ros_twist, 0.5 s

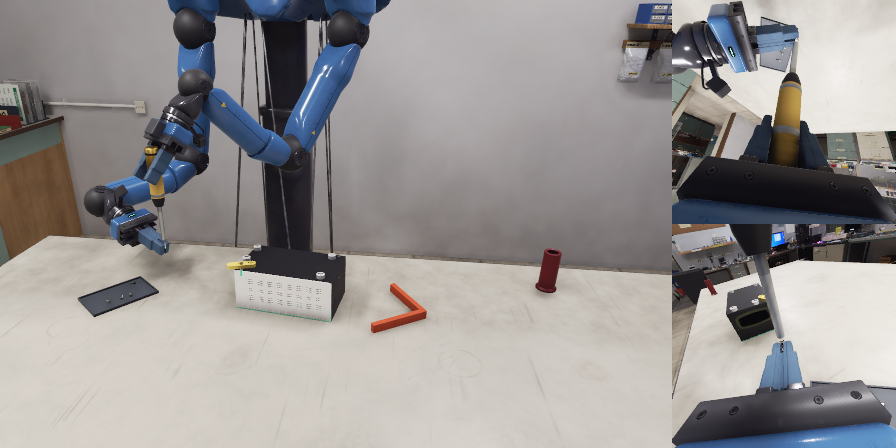R 521 -170 103, 41 86 -30, 90 -43 0, 2. L 541 -171 282, 52 -36 -77, 57 82 0, 34. Base. Camera 1505 341 609, -91 -10 -39, -11 99 1

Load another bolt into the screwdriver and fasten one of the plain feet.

right_twist: {linear: {x: 0.000, y: 0.000, z: 0.000}, angular: {x: 0.00, y: 0.00, z: 0.00}}
right_gripper: {position: 0.006}
left_twist: {linear: {x: 0.001, y: 0.000, z: -0.018}, angular: {x: 0.00, y: 0.00, z: 0.00}}
left_gripper: {position: 0.024}
cmd_vel: {linear: {x: 0.000, y: 0.000}, angular: {z: 0.000}}
